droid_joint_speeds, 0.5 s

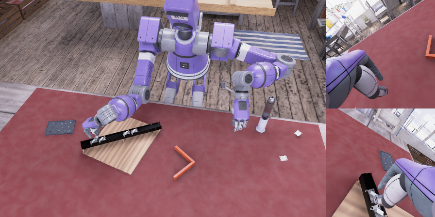R joints 81 -1 14 69 -55 -110 73, 587 -363 83, 0 -3 -100, -25 -97 3, 8, tips 15 30 124, 15 62 125, 6 44 74, -10 40 65. L joints 88 78 -50 132 58 -82 61, 468 294 174, 0 0 -100, -98 -18 0, 9, tips 15 -30 125, 15 -64 126, 7 -44 74, -10 -40 66. Torso joints 349. Base. Camera 1326 144 1082, -70 -15 -70, -20 98 -1

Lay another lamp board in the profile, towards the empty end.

[-0.02, -0.01, 0.01, 0.14, 0.00, -0.08, -0.10, 0.91, 0.000, 0.000, 0.000, 0.000, 0.000, 0.000, 0.000, 0.000, 0.000, 0.000, 0.000, 0.000, 0.00, 0.00, 0.00, 0.00, 0.00, 0.00, 0.00, 0.91, 0.000, 0.000, 0.000, 0.000, 0.000, 0.000, 0.000, 0.000, 0.000, 0.000, 0.000, 0.000, 0.000, 0.000, 0.000, 0.000]
